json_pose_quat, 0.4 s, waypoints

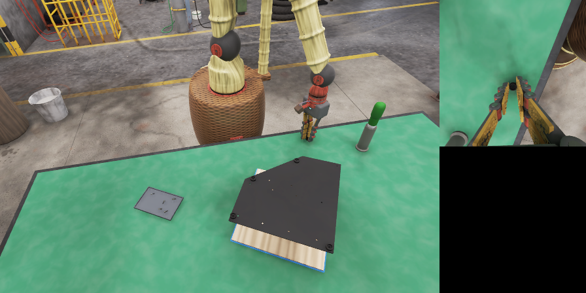R 334 279 22, 1 0 -100, -96 -29 -1, 16. Base. Camera 1067 -198 776, -71 10 -70, 20 98 -6
{"arm": {"position": [0.334, 0.279, 0.022], "rotation": [0.002, -0.804, 0.594, -0.006], "gripper": 0.016}, "base": [0.000, 0.000, 0.000]}

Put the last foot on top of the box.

{"arm": {"position": [0.457, 0.258, 0.119], "rotation": [-0.001, -0.804, 0.594, -0.002], "gripper": 0.012}}
